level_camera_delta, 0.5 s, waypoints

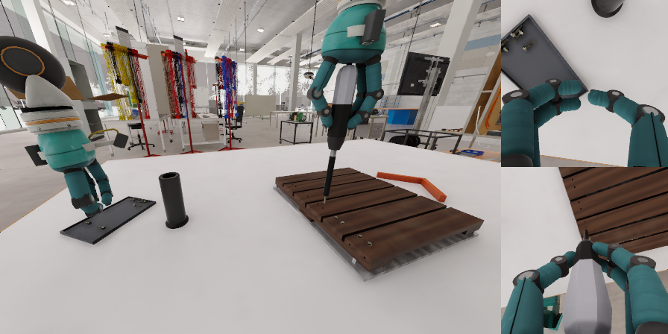R 152 22 302, -1 100 2, 100 1 7, 18, tips 0 -17 144, 12 18 146, -12 18 146. L -282 183 268, 13 99 0, 57 -7 -82, 7, tips 0 13 129, 12 -12 131, -12 -11 130. Base. Head -4 20. Camera 244, 0 34 94, 100 0 0

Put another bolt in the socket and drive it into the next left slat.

R501501499500500499485t500527486i500477490m500478490 L451516512500509514501t500500500i500500500m500500500 B500500500 E501500
